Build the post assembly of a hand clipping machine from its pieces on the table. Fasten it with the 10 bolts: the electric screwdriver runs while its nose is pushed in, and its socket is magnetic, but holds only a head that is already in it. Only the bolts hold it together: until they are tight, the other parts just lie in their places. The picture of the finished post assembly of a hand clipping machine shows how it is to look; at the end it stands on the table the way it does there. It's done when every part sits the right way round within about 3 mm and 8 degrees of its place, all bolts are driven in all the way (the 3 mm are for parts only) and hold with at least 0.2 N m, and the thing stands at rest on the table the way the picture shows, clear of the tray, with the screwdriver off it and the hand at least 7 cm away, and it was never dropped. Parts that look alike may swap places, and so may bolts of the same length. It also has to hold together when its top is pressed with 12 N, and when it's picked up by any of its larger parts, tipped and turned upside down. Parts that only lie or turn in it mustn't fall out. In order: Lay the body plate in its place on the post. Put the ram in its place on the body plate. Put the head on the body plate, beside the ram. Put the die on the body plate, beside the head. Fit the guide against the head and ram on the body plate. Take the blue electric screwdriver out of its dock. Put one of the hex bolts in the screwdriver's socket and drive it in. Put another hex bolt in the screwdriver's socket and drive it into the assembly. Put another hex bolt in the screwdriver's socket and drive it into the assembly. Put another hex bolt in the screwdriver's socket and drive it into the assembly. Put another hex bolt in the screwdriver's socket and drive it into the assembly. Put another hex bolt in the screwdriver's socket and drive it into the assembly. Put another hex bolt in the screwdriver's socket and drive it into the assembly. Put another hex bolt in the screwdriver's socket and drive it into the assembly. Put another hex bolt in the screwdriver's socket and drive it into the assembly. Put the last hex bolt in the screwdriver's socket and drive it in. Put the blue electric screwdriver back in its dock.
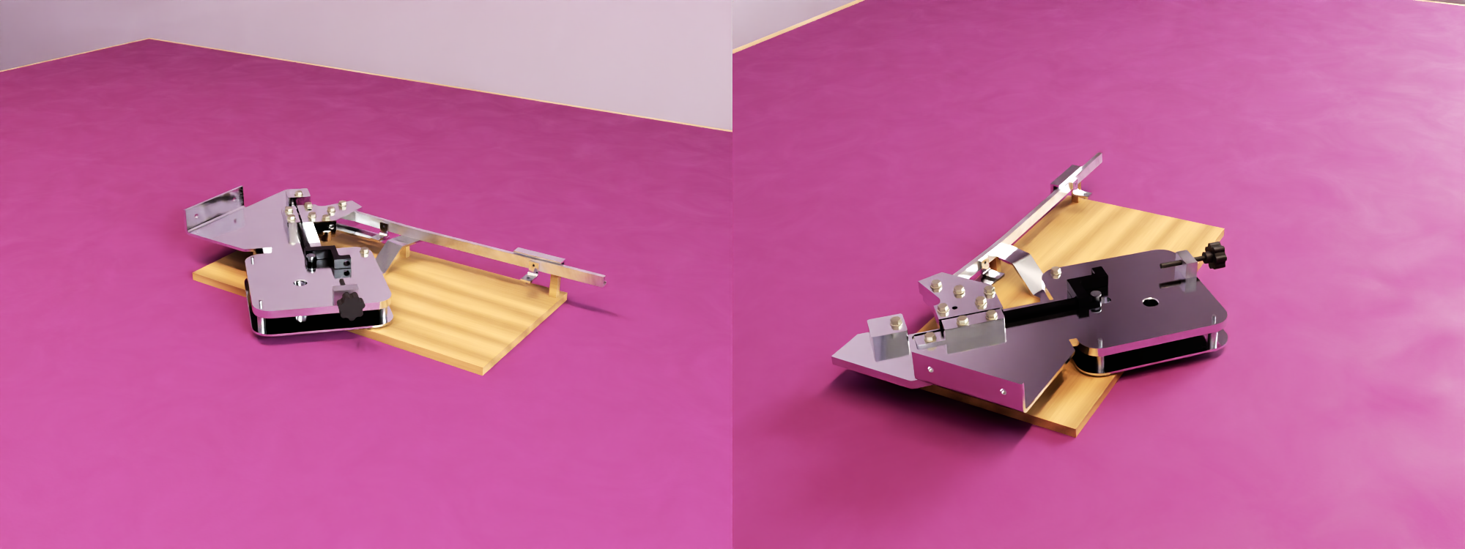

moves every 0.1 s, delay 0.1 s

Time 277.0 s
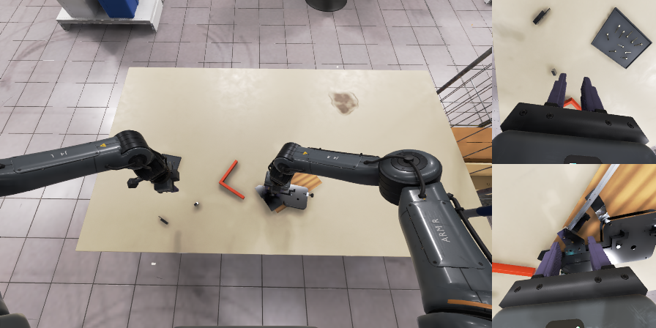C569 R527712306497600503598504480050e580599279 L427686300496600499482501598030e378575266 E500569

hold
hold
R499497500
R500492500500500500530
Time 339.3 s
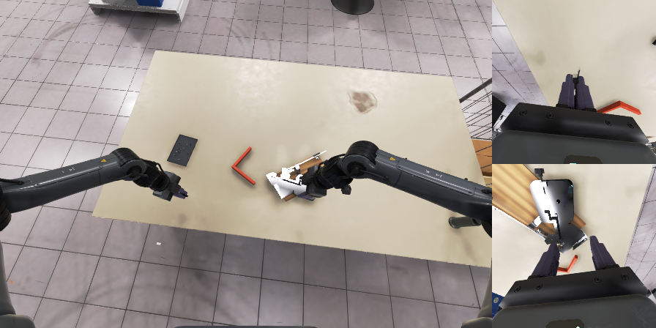C569 R549685297478597511484508402058e622590255 L435704295529595492521502598008e376588260 E500569

R469499496504499514500 L537495499495472493500
R469499495504499513500e503506492 L536494499494472493500
R470500495504500513500 L535494500493473492500
R469499495505500514500 L535495502493473491500
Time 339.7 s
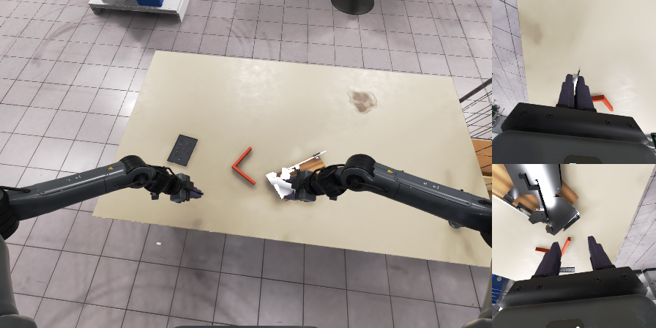C569 R538686296461591516484510402051e623593253 L449702294539592497484510598008e376592258 E500569

R469498494505499514500 L536496501492473491500
R469498494505499513500 L535495500491474491500
R469498496505499513496 L535493500490475490500e504513496
R469499496504500513500 L535493500489475489500
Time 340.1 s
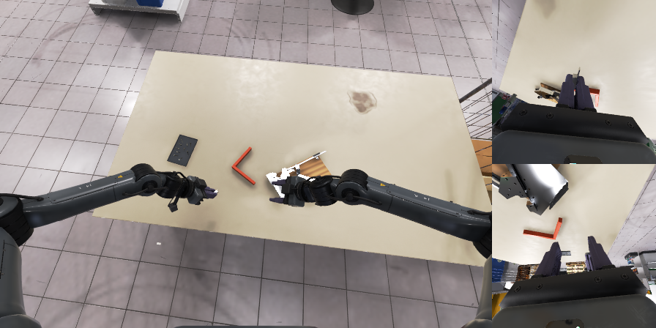C569 R524686293444580521482514403051e623598249 L465701294551586504449526582008e377598255 E500569

R470502496504500512500e493514499 L536492500489475488500
R474506499503500509506 L536493501488476488500
R478508502502500505500 L535493502488477488500
R484509504501500502500 L534494502488478487500e510518496
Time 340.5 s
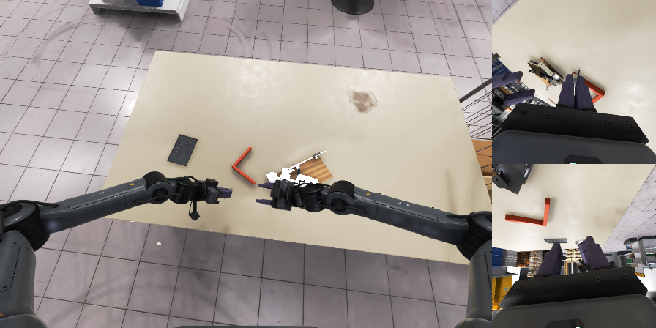C569 R512688292432569525480515403047e620604249 L481697293563577511430549552008e380605254 E500569

R489509503 L531495499488480488500
R494508501 L524496499490485491500
R497505501 L516497498494491494500
L507499499498496497500
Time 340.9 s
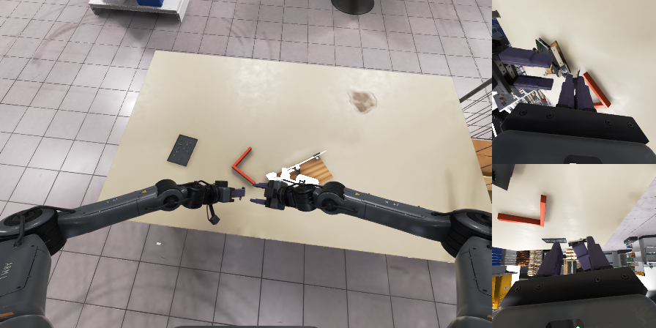C569 R508691293432568525480516403047e615608251 L493695293571569517429567524008e384612252 E500569

R499500500 L501500500
L499500500500500500500
L500500500
hold
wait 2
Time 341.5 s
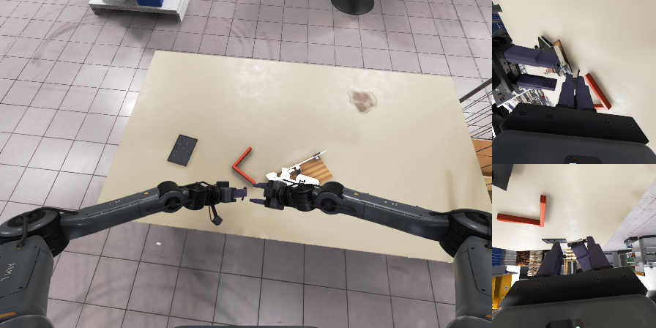C569 R507691294432568525480516403047e615609251 L494695292571568517430568522008e385614251 E500569

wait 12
R498502500500500500503
R493505501
R489508502500500501496
R487510504
R487510504
